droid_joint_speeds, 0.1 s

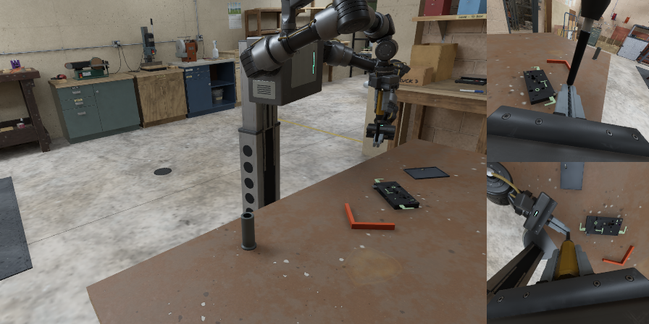R joints 115 -1 -104 99 -71 22 130, 465 12 307, 1 2 -100, 87 -50 0, 28. L joints 70 38 -121 107 18 7 -120, 463 21 149, 17 -95 -25, -98 -18 0, 3. Torso joints 764. Base. Camera 857 -1283 624, -60 70 -39, 77 63 -5

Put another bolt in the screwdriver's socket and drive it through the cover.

[0.00, 0.00, 0.00, 0.00, 0.00, 0.00, 0.00, 1.00, 0.00, 0.00, 0.00, 0.00, 0.00, 0.00, 0.00, 1.00, 0.000, 0.000, 0.000, 0.00]
